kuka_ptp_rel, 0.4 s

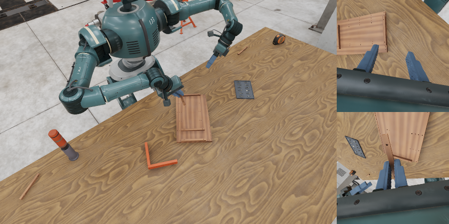R joints 88 40 -90 116 -83 55 -81, 394 -6 168, 0 58 -82, -44 -73 -52, 8. L joints 86 82 -88 119 -59 78 -115, 329 253 171, -17 -54 -83, -55 75 -37, 56. Torso joints 340. Base. Camera 926 -431 851, -54 35 -76, 62 78 -7

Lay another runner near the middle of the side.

R: PTP_REL {A1 2.97, A2 -8.24, A3 -4.09, A4 -4.88, A5 -2.41, A6 4.09, A7 27.95}
R: GRIP(0.3)
L: PTP_REL {A1 -1.58, A2 5.15, A3 -0.50, A4 -8.51, A5 -2.58, A6 11.60, A7 2.82}
